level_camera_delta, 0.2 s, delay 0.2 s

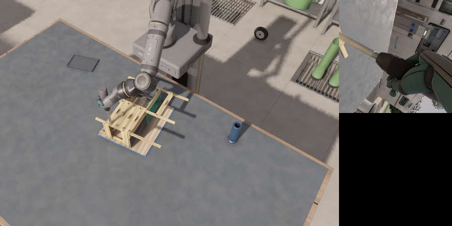R -256 889 718, -66 50 56, -61 10 -79, 0, tips 14 41 103, 18 47 103, 4 28 98. Base. Camera 1138, 1 81 59, 100 -1 0

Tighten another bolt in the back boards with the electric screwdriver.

R500496501501500501501t507515493i499489495m500498499 B500500500
